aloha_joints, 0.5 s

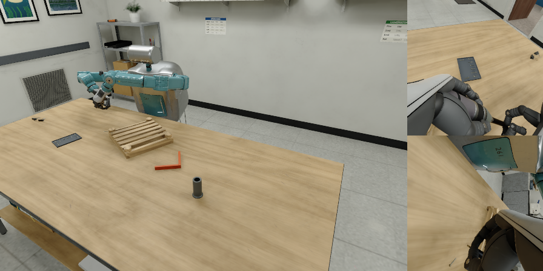R joints 111 73 -80 128 115 -62 -85, 480 -199 113, 57 18 -80, -53 83 -19, 0, tips 18 39 106, 19 52 108, 7 45 62. L joints 125 5 -88 73 114 -65 67, 532 -146 195, -56 -46 -69, -83 33 46, 25, tips 18 -27 124, 24 -67 124, 6 -66 123. Torso joints 106. Base. Camera 1680 975 761, -82 -31 -49, -34 94 -2
[2.187, 0.087, -1.531, 1.272, 1.992, -1.129, 1.177, 0.26, 0.018, -0.027, 0.124, 0.024, -0.067, 0.124, 0.006, -0.066, 0.123, 1.945, 1.277, -1.388, 2.227, 2.004, -1.077, -1.490, 0.00, 0.018, 0.039, 0.106, 0.019, 0.052, 0.108, 0.007, 0.045, 0.062, 0.106, 0.000, 0.000, 0.000]

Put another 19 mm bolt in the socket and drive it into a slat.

[2.277, -0.009, -1.632, 1.136, 2.096, -1.262, 1.394, 0.10, 0.019, -0.059, 0.111, 0.022, -0.052, 0.120, 0.006, -0.052, 0.116, 1.981, 1.274, -1.433, 2.220, 2.012, -1.067, -1.498, 0.00, 0.019, 0.043, 0.103, 0.020, 0.048, 0.106, 0.007, 0.045, 0.063, 0.106, 0.000, 0.000, 0.000]
